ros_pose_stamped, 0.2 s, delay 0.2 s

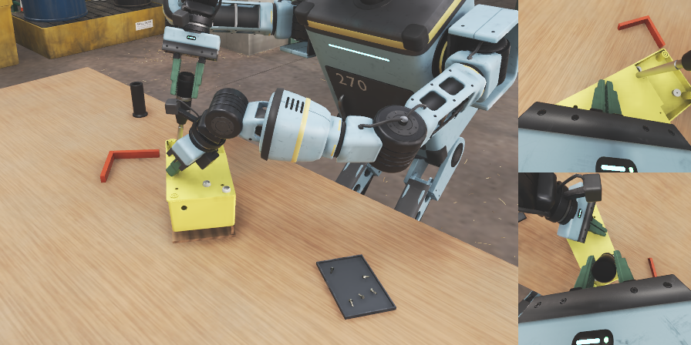R 571 -148 269, 40 16 -90, 68 -72 17, 33. L 641 -109 126, 18 -64 -75, -97 -26 -1, 2. Base. Camera 1160 668 656, -61 -61 -51, -71 70 0
right_pose: {position: {x: 0.5707, y: -0.1479, z: 0.2688}, orientation: {x: 0.899, y: 0.377, z: 0.222, w: 0.002}}
right_gripper: {position: 0.0328}
left_pose: {position: {x: 0.6409, y: -0.1089, z: 0.1264}, orientation: {x: 0.741, y: -0.571, z: 0.283, w: 0.212}}
left_gripper: {position: 0.0020}
base: {forward: 0.0000, left: 0.0000, turn_left: 0.000}

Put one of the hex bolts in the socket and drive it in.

right_pose: {position: {x: 0.5643, y: -0.1447, z: 0.2546}, orientation: {x: 0.898, y: 0.381, z: 0.221, w: 0.004}}
right_gripper: {position: 0.0000}
left_pose: {position: {x: 0.6431, y: -0.1098, z: 0.1007}, orientation: {x: 0.748, y: -0.572, z: 0.268, w: 0.205}}
left_gripper: {position: 0.0061}
base: {forward: 0.0000, left: 0.0001, turn_left: 0.000}
